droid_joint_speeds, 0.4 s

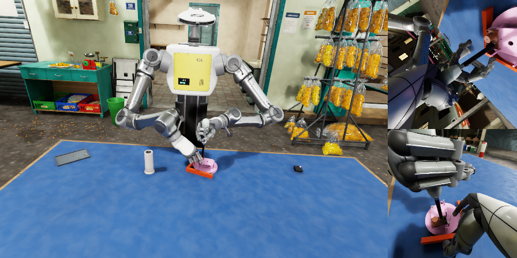R joints 32 22 -43 110 55 -75 30, 511 41 55, -44 27 -86, 70 70 -14, 43, tips 12 10 131, 16 91 132, 7 47 80, -11 44 71. L joints 16 46 -52 127 -10 -21 -41, 556 74 183, 97 -21 -11, 22 97 10, 0, tips 18 -47 133, 18 -60 134, 7 -41 80, -11 -38 75. Torso joints 714. Base. Camera 1391 39 628, -90 -1 -43, -3 100 5

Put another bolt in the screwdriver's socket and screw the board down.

[0.00, 0.00, 0.00, 0.00, 0.00, 0.00, 0.00, 0.59, 0.000, 0.000, 0.000, 0.000, 0.000, 0.000, 0.000, 0.000, 0.000, 0.000, 0.000, 0.000, 0.00, 0.00, 0.00, -0.01, 0.00, 0.01, 0.00, 1.00, 0.000, 0.000, 0.000, 0.000, 0.000, 0.000, 0.000, 0.000, 0.000, 0.000, 0.000, 0.000, 0.000, 0.000, 0.000, 0.000]
